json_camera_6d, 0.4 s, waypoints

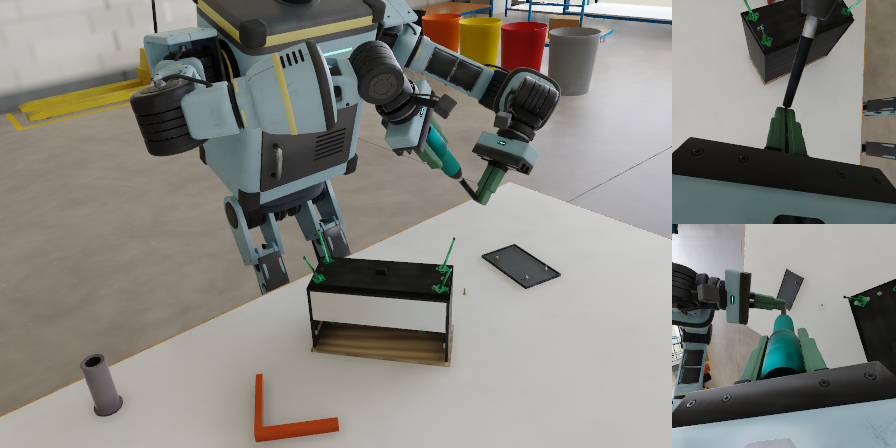R 173 -125 974, 55 46 69, -27 89 -37, 36. L 281 -51 1096, -46 89 5, -60 -35 72, 1. Base. Camera 716, -7 -88 -48
{"right": {"position": [0.173, -0.125, 0.974], "rotation": [0.788, -0.020, -0.616, -0.270, 0.887, -0.374], "gripper": 0.036}, "left": {"position": [0.281, -0.051, 1.096], "rotation": [-0.661, -0.297, -0.689, -0.596, -0.350, 0.723], "gripper": 0.001}, "base": [0.000, 0.000, 0.000]}

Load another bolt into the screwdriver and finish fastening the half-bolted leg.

{"right": {"position": [0.172, -0.126, 0.973], "rotation": [0.788, -0.020, -0.615, -0.268, 0.888, -0.373], "gripper": 0.000}, "left": {"position": [0.281, -0.051, 1.097], "rotation": [-0.663, -0.295, -0.688, -0.596, -0.350, 0.723], "gripper": 0.015}, "base": [0.000, 0.000, 0.000]}
